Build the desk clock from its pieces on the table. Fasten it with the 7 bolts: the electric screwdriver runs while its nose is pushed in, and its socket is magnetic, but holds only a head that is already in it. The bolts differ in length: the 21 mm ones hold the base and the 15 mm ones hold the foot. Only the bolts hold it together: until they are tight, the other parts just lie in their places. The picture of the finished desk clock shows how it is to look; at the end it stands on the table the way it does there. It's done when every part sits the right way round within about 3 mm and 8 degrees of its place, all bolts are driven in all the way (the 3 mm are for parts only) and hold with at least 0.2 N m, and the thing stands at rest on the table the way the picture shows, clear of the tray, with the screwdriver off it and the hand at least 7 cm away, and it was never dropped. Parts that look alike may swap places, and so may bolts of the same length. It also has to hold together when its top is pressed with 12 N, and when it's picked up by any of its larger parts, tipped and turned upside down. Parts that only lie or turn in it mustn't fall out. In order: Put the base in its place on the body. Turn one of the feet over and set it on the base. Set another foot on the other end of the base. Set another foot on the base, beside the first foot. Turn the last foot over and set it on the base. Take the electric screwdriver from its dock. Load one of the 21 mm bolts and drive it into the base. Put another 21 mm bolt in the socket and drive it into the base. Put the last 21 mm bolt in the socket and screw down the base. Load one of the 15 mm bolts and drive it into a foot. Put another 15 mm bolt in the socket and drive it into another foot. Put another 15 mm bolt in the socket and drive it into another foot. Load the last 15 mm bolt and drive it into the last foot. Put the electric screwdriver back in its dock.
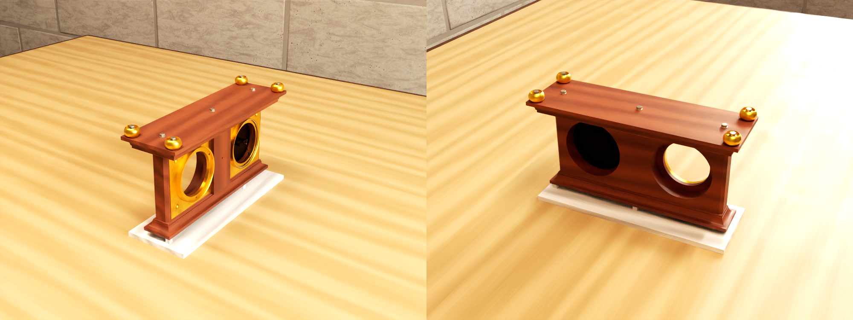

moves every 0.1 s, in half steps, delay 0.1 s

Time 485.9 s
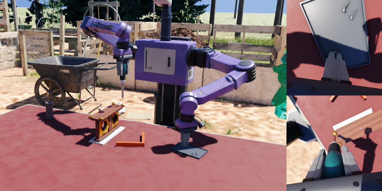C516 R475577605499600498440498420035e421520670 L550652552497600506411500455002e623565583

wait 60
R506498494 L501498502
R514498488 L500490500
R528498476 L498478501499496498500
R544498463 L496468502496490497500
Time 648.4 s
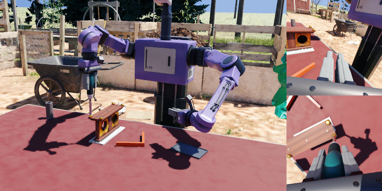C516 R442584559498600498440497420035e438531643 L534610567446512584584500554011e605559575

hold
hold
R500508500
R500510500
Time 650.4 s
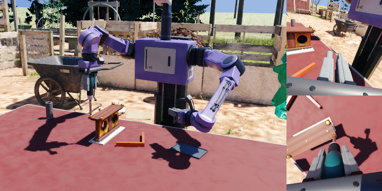C516 R442585559498600498440497420035e438531643 L534610567446512584584500554011e605559575

hold
R498510501
hold
R500510500
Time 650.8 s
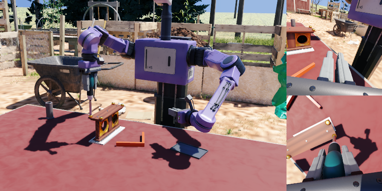C516 R442585559498600498440497420035e437531643 L534610567446512584584500554011e605559575

hold
R500512500
hold
hold
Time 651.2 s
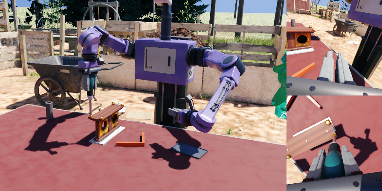C516 R442586559498600498440497420035e437531643 L534610567446512584584500554011e605559575

hold
hold
hold
hold
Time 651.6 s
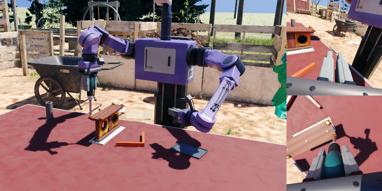C516 R442586559498600498440497420035e437531643 L534610567446512584584500554011e605559575

hold
hold
R498512501
hold
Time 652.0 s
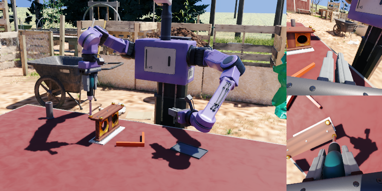C516 R442586559498600498440497420035e437532643 L534610567446512584584500554011e605559575

hold
hold
hold
hold
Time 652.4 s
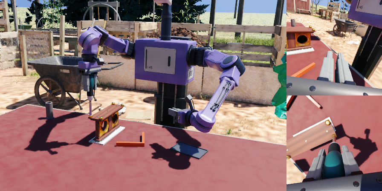C516 R442586559498600498440497420035e437532643 L534610567446512584584500554011e605559575

hold
R500510500
hold
hold
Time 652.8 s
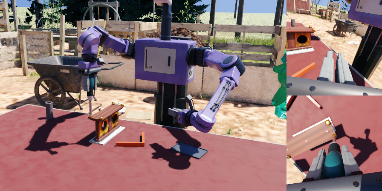C516 R442586559498600498440497420035e437532643 L534610567446512584584500554011e605559575

hold
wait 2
Re490520498
hold
hold
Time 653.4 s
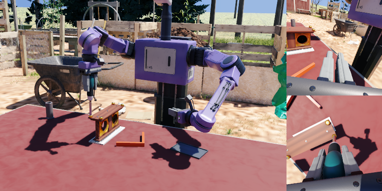C516 R442586559498600498440497420035e437532643 L534610567446512584584501554011e605559575

hold
hold
hold
hold
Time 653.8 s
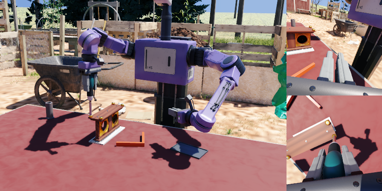C516 R442586559498600498440497420035e436534643 L534610567446512584584500554011e605559575

hold
hold
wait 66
R500504500
R500488500
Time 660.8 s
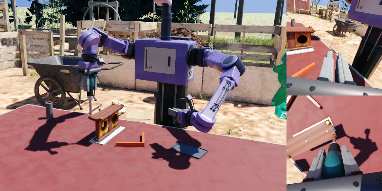C516 R442586559498600498440497420035e436534643 L534610567446512584584500554011e605559575

R500472500
R500458500
R501450502
R502462504
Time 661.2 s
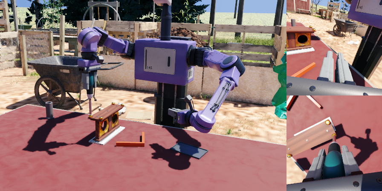C516 R442583559499600499440498420035e438532643 L534610567447512584584500554011e605559575

R501478502
hold
hold
hold
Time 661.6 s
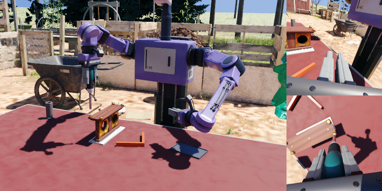C516 R442577559499600498440498420035e439530642 L534610567446512584584500554011e605559575

hold
hold
R501498502
hold
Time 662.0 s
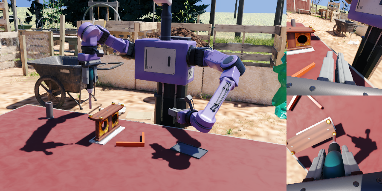C516 R442577559499600498440498420035e439530642 L534610567446512584584500554011e605559575

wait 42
R497498504
R492498511
R480500522500496500500
R463502540500492500500
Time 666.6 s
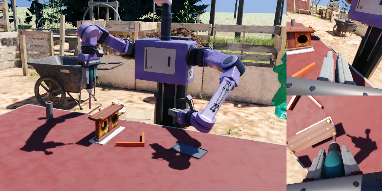C516 R441578560499600498440498420035e438530643 L534610567446512584584500554011e605559575

R446504556500488500500
R431508571500486500500
R423510582500486500500
R419512586502484499500
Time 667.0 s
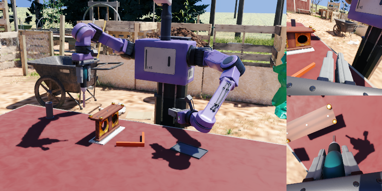C516 R431579570498600498447497415035e428528652 L534610567446512584584500554011e605559575

R418510589502484499500
R418510589502484499500
R420510588500484500500
R420510588502484499500
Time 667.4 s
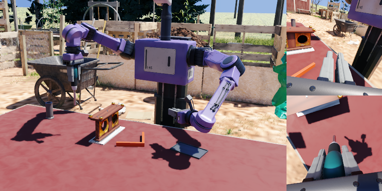C516 R416581586499600498455498411035e416528668 L534610567446512584584500554011e605559575

R419510586502484499500
R418510584503484501500
R417510583501484502500
R417508583500484500500
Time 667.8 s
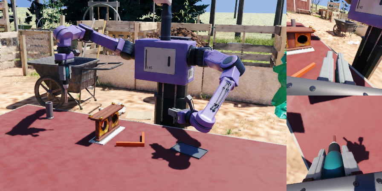C516 R401584602499600498465498406035e409530683 L534610567446512584584500554011e605559575

R418508584500482500500
R419508586502482499500
R419510586503484501500
R416510585503484501500
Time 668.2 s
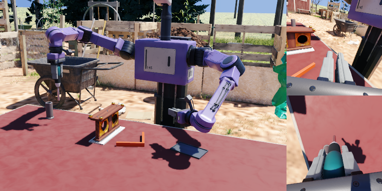C516 R386586617500600498475498403035e406534697 L534610567446512584584500554011e605559575

R418510580501484502500
R424508574500486500500
R435508566500488500500
R454506549503490501500
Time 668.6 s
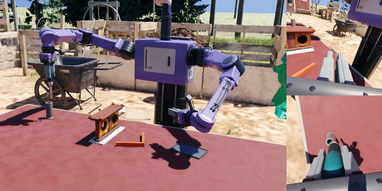C516 R372588632500600498484498401035e405538706 L534610567446512584584500554011e605559575

R469504532
R485498515
R494498506500500500500
hold
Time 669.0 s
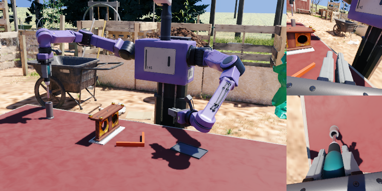C516 R366589637500600499488499401035e405540710 L534610567446512584584500554011e605559575

hold
hold
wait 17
R501500502
R501504502
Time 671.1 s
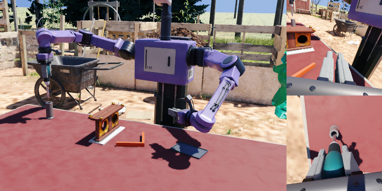C516 R366589637500600499488499401035e405540710 L534610567446512584584500554011e605559575

R501516502
R500530500
R500546500
R500560500
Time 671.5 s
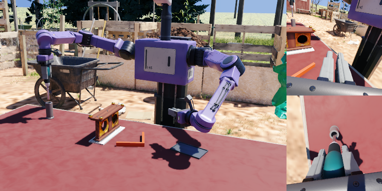C516 R366592638500600499488499401035e405541710 L534610567446512584584500554011e605559575

R501570502
R501572502
R501570502
R501564502
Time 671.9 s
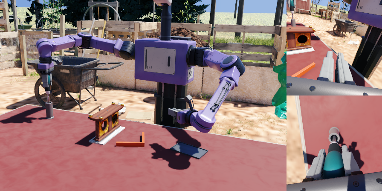C516 R366604638500600499488499401035e404544710 L534610567446512584584500554011e605559575

R503554501
R503540501
R503526501
R501516502
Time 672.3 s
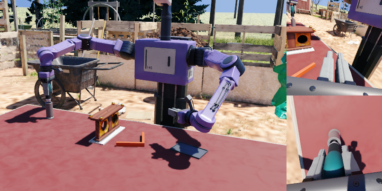C516 R366615638500600499488499401035e404547710 L534610567446512584584500554011e605559575

R501508502
R500502500
hold
hold
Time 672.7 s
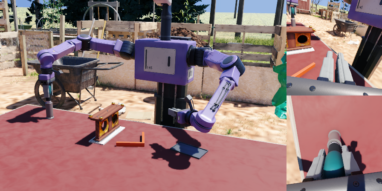C516 R366618638500600499488499401035e404547710 L534610567446512584584500554011e605559575

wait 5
R500500500
R500504500
R500506500
R500498500
hold
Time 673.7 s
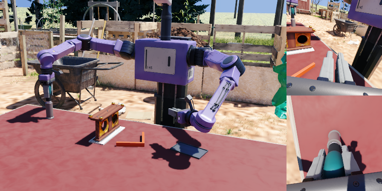C516 R366618638500600499488499401035e404547709 L534610567446512584584500554011e605559575

hold
hold
hold
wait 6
R500498500500500500514
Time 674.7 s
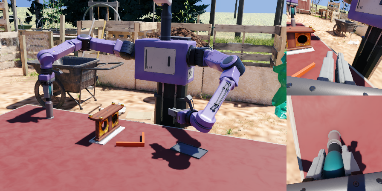C516 R366618638500600499488499401035e404547709 L534610567446512584584500554011e605559575

R500498500500500500510
hold
hold
R500494500501500502515
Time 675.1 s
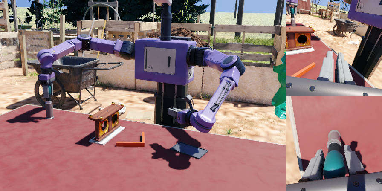C516 R366618638500600499488499401045e404547709 L534610567446512584584500554011e605559575

R502482499
R502458499
R500428500
R501404502
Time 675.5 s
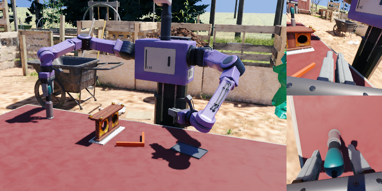C516 R366613638499600499488499401060e404547710 L534610567447512584584500554011e605559575

R500392504
R501400502
R500420500
R501450497
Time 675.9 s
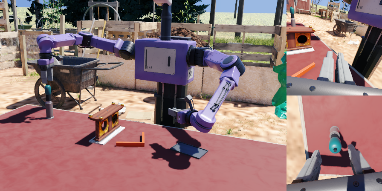C516 R366595638499600498488498401060e405542711 L534610567447512584584500554011e605559575

R500476500500500500500
hold
hold
hold
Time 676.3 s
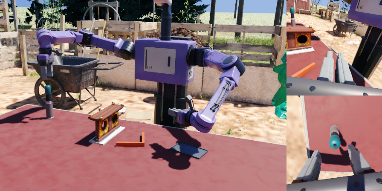C516 R366590638499600499488498401060e405540711 L534610567447512584584500554011e605559575

hold
hold
hold
hold
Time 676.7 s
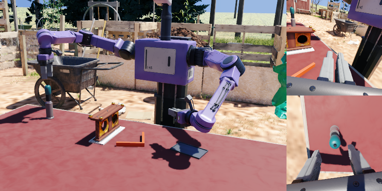C516 R366590638499600499488499401060e405540711 L534610567446512584584500554011e605559575

hold
hold
hold
hold
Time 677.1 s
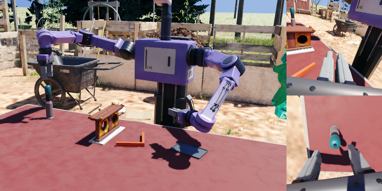C516 R366590638499600499488499401060e405540711 L534610567446512584584500554011e605559575

done
